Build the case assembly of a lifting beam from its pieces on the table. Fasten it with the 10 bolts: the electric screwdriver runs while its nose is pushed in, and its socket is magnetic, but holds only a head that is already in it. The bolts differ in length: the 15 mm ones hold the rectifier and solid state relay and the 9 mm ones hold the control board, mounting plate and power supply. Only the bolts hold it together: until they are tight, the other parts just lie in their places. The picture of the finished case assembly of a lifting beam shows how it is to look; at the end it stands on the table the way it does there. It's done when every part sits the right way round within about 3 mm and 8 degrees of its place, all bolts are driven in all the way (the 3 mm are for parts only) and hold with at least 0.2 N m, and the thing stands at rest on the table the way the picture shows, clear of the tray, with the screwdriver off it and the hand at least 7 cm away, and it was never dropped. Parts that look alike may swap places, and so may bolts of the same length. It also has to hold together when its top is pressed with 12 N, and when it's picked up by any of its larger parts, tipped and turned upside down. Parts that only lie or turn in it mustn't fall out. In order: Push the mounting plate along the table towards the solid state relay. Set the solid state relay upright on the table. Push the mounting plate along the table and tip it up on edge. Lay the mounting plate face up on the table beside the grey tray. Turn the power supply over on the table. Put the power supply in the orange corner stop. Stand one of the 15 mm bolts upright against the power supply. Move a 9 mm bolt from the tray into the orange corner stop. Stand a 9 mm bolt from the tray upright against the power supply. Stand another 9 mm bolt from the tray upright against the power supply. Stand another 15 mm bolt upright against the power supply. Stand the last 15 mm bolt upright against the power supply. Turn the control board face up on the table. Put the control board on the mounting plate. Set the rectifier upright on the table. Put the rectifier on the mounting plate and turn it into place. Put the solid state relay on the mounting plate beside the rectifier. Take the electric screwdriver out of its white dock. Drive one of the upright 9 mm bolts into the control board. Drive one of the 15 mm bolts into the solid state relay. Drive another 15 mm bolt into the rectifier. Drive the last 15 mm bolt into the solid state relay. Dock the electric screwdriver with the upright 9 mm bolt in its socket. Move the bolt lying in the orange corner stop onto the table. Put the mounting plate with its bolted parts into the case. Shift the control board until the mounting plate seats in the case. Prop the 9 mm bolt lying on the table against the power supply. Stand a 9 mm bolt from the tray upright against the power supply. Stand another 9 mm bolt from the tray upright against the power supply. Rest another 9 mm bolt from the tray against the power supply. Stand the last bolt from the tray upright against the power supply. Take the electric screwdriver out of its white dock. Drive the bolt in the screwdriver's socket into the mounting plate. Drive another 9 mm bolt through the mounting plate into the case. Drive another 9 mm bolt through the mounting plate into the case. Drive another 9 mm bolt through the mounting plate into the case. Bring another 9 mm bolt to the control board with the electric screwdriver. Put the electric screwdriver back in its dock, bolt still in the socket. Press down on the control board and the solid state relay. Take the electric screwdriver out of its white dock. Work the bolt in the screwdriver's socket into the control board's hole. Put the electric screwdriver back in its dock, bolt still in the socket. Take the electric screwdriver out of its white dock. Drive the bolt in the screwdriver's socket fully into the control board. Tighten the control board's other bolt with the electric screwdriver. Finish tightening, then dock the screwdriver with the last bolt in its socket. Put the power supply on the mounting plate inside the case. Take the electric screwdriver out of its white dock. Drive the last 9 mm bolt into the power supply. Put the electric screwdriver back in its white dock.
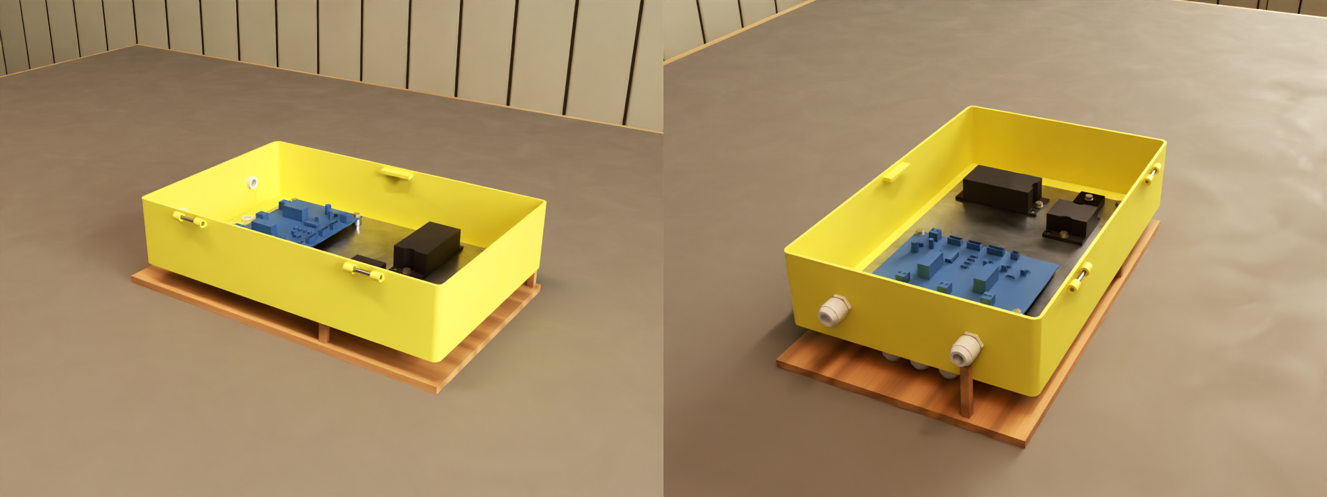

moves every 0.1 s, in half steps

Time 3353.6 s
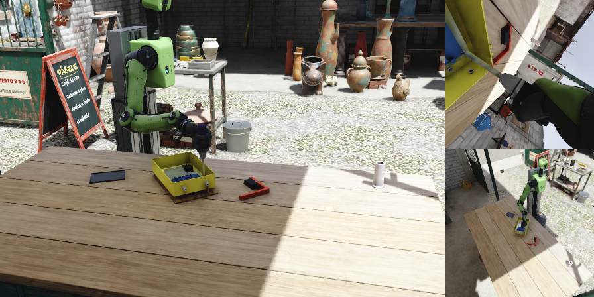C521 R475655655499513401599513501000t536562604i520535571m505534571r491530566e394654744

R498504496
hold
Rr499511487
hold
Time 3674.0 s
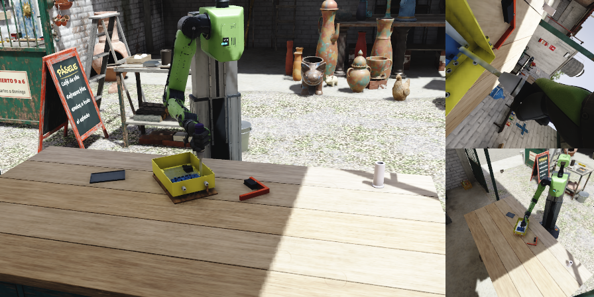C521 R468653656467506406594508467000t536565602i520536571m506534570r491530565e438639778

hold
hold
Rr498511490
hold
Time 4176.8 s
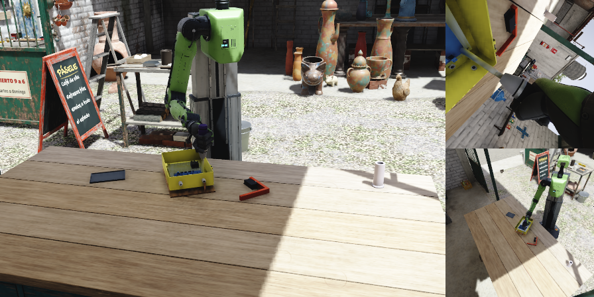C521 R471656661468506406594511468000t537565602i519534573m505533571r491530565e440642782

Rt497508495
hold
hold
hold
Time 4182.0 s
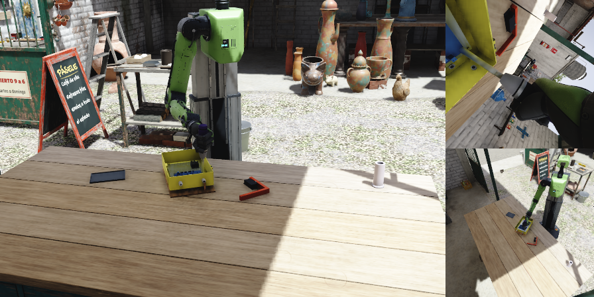C521 R471656661468506406594511468000t537565602i520534573m505533572r491530566e440642782

hold
Rm501511484
hold
hold
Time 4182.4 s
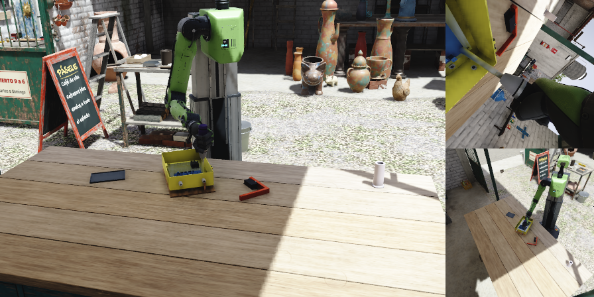C521 R471656661468506406594511468000t537565602i520534573m506533572r491530566e440642782

hold
hold
Rm500511484
hold
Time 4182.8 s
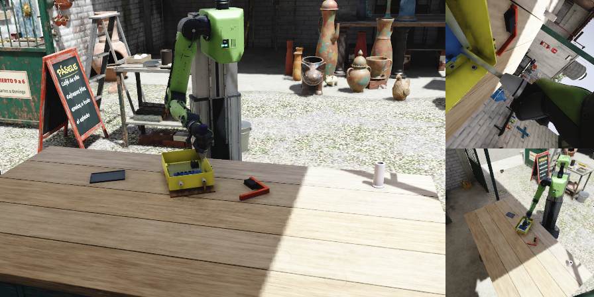C521 R471656661468506406594511468000t537565602i520534573m506533572r491530566e440642782

hold
Rt497507495
hold
hold
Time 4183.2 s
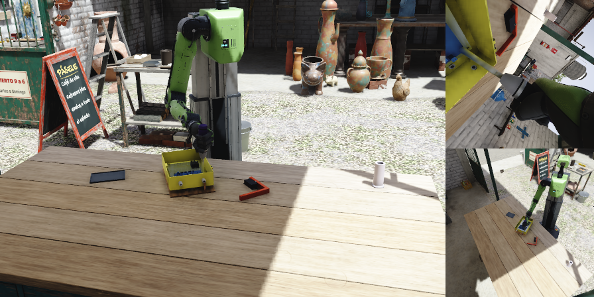C521 R471656661468506406594511468000t537566601i520534573m506533572r491530566e440642782

hold
hold
Rm499511484
Rt497506497
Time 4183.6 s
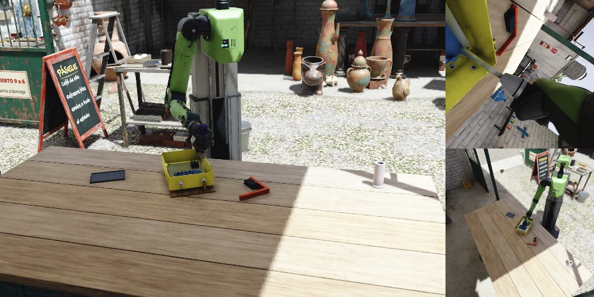C521 R471656661468506406594511468000t537566601i520534573m506533572r491530566e440642782

hold
hold
hold
hold
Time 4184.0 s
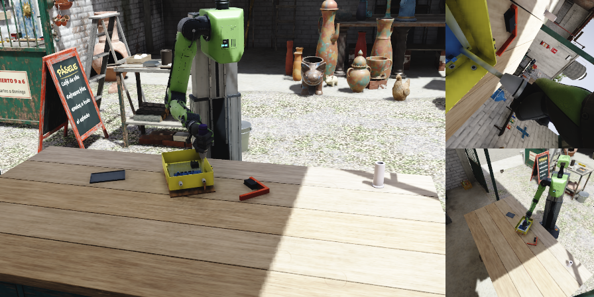C521 R471656661468506406594511468000t537565602i520534573m505533572r491530566e440642782

Rm500511484
hold
hold
hold
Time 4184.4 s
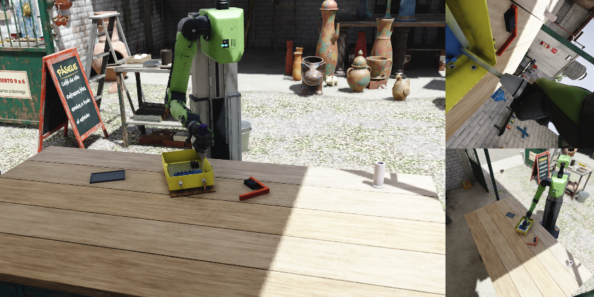C521 R471656661468506406594511468000t537565602i520534573m505533572r491530566e440642782

hold
hold
hold
hold
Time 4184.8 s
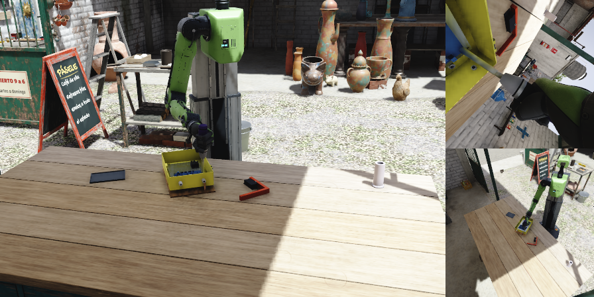C521 R471656661468506406594511468000t537565602i520534573m505533572r491530566e440642782

Ri502510481
hold
hold
hold
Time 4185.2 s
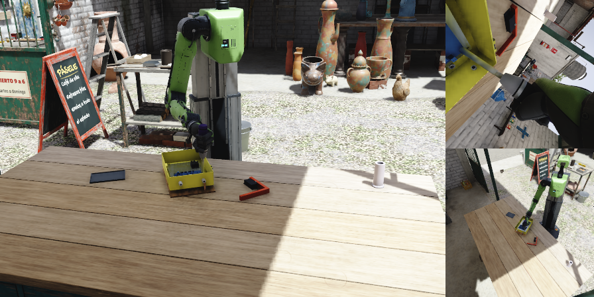C521 R471656661468506406594511468000t537565602i519534573m505533572r491530566e440642782

hold
Rm501511484
hold
hold
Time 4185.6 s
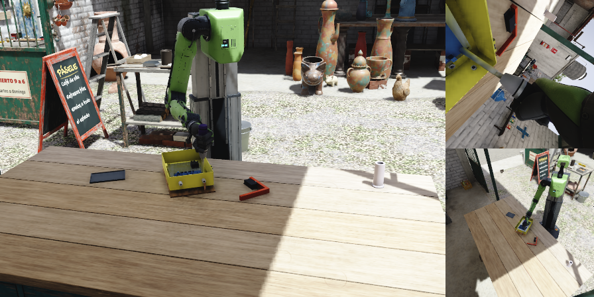C521 R471656661468506406594511468000t537565602i519534573m506533572r491530566e440642782

hold
Rm500511484
hold
hold
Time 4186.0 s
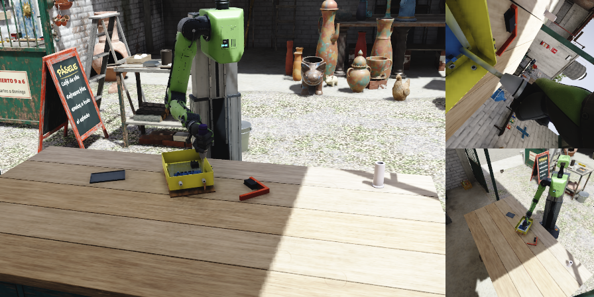C521 R471656661468506406594511468000t537565602i519534573m506533572r491530566e440642782

Rt498506497
hold
hold
hold
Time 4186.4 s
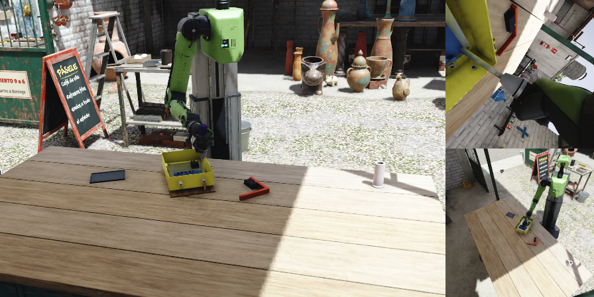C521 R471656661468506406594511468000t537565602i519534573m506533572r491530566e440642782

hold
Rt497507496
hold
hold
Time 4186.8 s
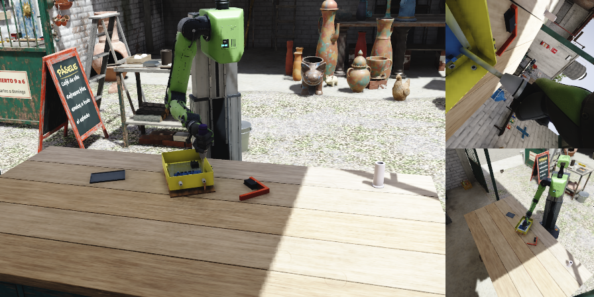C521 R471656661468506406594511468000t537565602i519534573m506533572r491530566e440642782

hold
hold
Rm499511484
hold
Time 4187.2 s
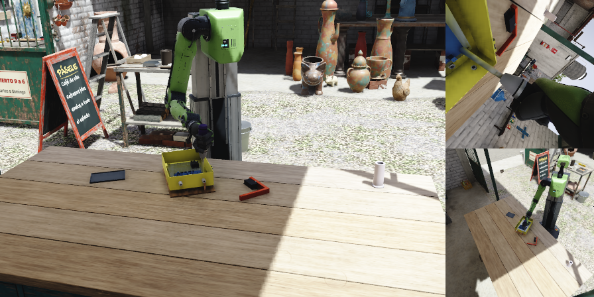C521 R471656661468506406594511468000t537565602i519534573m506533572r491530566e440642782

Rt497507495r499513487
Ri503510481
hold
Rm500511484
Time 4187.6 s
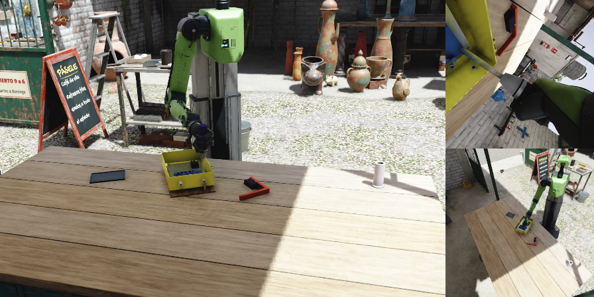C521 R471656661468506406594511468000t537566601i519534573m505533572r491530565e440642782

hold
hold
hold
hold
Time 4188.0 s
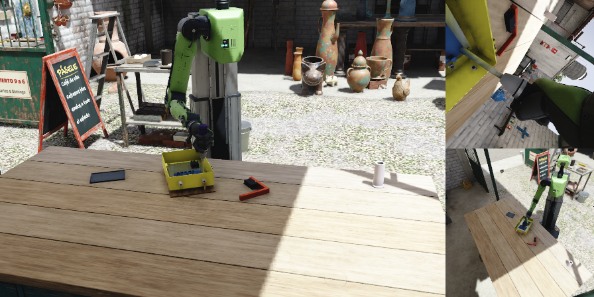C521 R471656661468506406594511468000t537566601i520534573m505533572r491530565e440642782

Rt497506497
hold
Rr499514488
hold
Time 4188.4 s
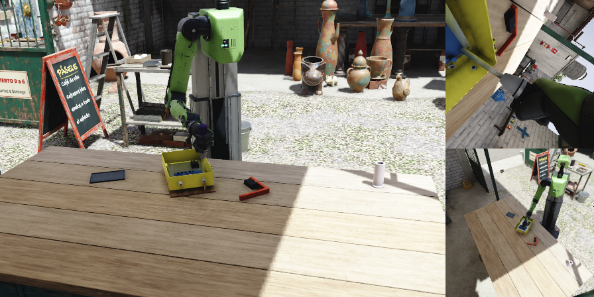C521 R471656661468506406594511468000t537565602i520534573m505533572r491530565e440642782

hold
hold
Rm501511484
hold
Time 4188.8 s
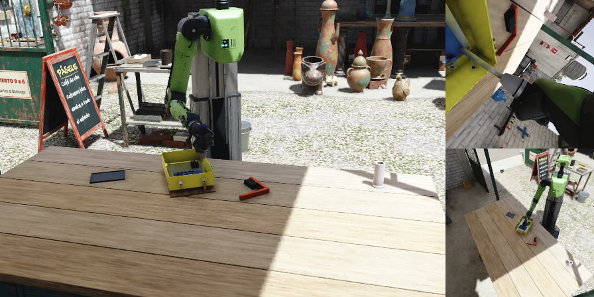C521 R471656661468506406594511468000t537565602i520534573m505533572r491530566e440642782

hold
hold
hold
Rm500511484
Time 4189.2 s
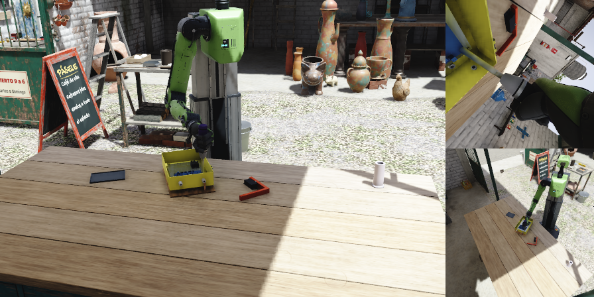C521 R471656661468506406594511468000t537565602i520534573m506533572r491530566e440642782

hold
hold
hold
hold
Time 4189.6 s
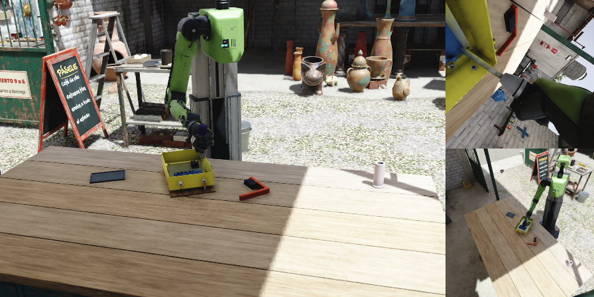C521 R471656661468506406594511468000t537565602i520534573m506533572r491530566e440642782

Rt498506496
hold
hold
hold
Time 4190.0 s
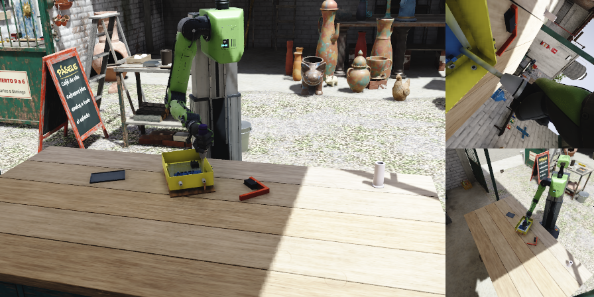C521 R471656661468506406594511468000t537565601i520534573m506533572r491530566e440642782

Rm499511484
hold
Rr498513488
hold
